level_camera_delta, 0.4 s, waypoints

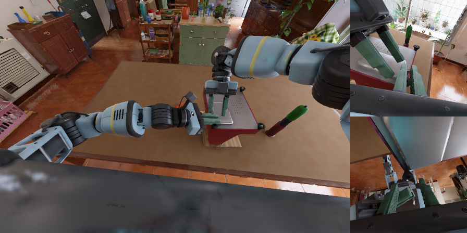R 168 364 297, -7 72 -69, 99 0 -11, 42. L 154 360 262, 95 27 15, 15 0 -99, 8. Base. Camera 605, 0 79 61, 100 0 0

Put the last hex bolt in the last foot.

L500503499500500500499 B500500500
